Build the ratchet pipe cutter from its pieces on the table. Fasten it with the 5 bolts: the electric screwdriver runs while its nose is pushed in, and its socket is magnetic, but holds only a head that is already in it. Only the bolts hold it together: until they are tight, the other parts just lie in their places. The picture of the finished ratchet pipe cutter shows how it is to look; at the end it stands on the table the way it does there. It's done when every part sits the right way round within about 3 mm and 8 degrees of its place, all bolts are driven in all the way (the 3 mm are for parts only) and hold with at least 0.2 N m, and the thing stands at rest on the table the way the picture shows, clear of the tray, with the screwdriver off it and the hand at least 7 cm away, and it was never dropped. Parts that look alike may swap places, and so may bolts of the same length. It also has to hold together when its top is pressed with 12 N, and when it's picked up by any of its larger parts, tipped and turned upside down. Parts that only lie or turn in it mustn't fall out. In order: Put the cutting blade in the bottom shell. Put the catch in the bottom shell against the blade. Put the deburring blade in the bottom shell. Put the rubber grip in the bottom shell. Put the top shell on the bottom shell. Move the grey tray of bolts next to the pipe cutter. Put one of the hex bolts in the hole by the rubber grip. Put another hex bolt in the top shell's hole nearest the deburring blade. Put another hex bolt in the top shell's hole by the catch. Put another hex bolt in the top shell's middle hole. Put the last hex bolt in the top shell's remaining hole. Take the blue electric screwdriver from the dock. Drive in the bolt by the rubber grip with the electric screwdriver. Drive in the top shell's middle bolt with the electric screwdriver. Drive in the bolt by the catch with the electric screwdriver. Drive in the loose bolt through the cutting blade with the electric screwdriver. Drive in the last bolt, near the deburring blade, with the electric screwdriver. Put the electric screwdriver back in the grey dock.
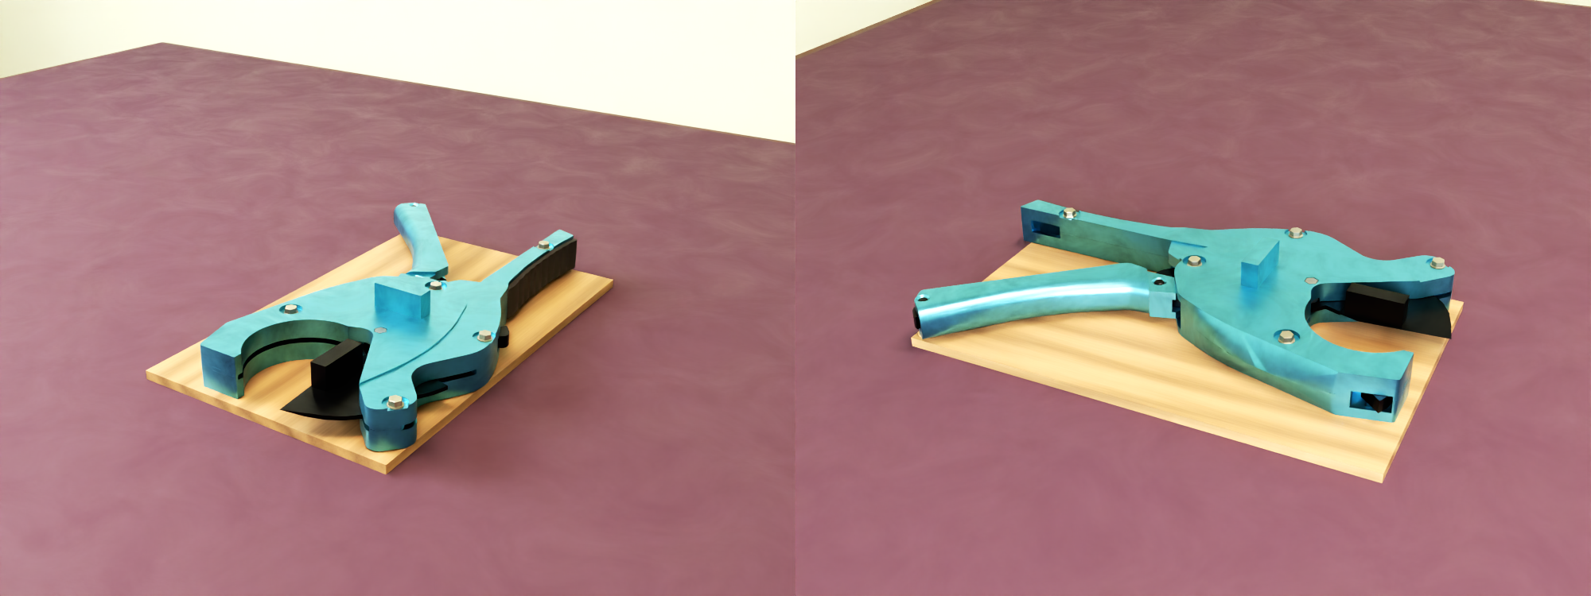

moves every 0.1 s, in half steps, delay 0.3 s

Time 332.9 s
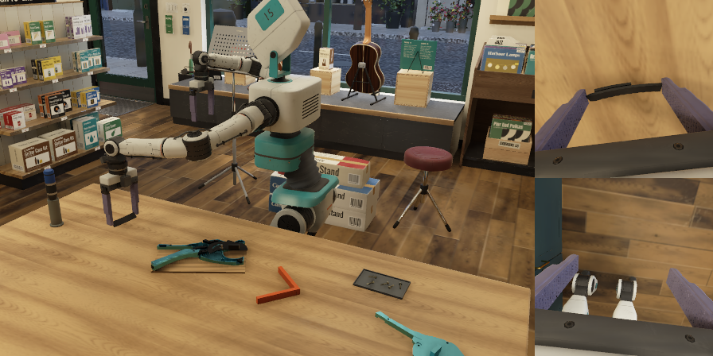C522 R428660824500600500545500589128e489609866 L375710662500600497551503586106e445635646

L544500461503442522500
L543502463502444521500
L543500463500444521500
L548498463498442520500
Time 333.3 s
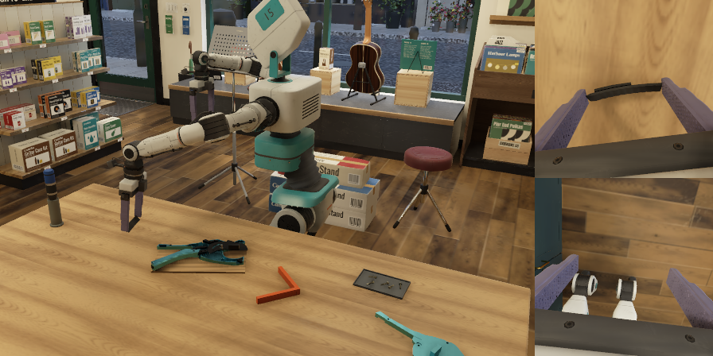C522 R428660825500600500545500589128e489609866 L385709653486599499509503600106e460616637

L551496466493442521500e539456504
L550498470491442520500
L546498473490442518500
L549498471489442515500
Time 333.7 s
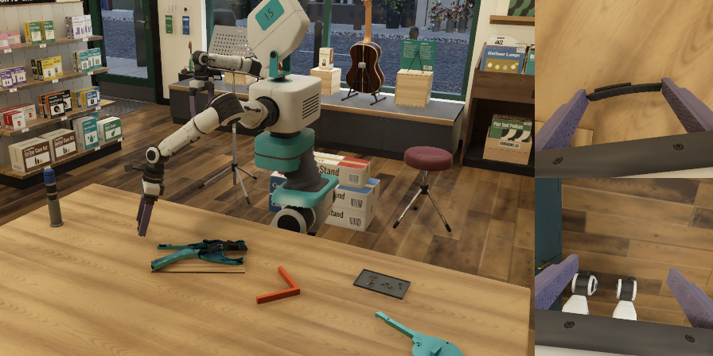C522 R428660824500600500545500589128e489609866 L395709645472595488466502594106e471601637

L547496471486442517500
L546496473483440515500
L548498475481440513500
L549496478480442510500
